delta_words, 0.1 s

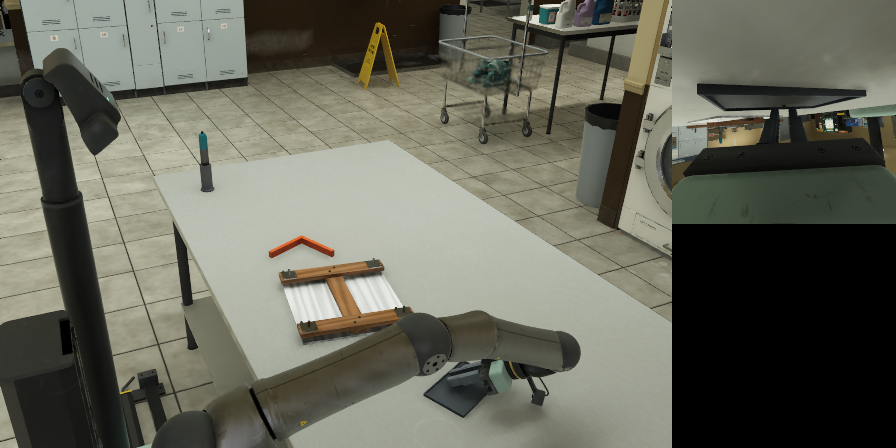R 253 897 1062, -80 53 29, -34 0 -94, 13. Base. Camera 919, 0 45 89, 100 0 0

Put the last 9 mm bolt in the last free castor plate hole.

R down 2
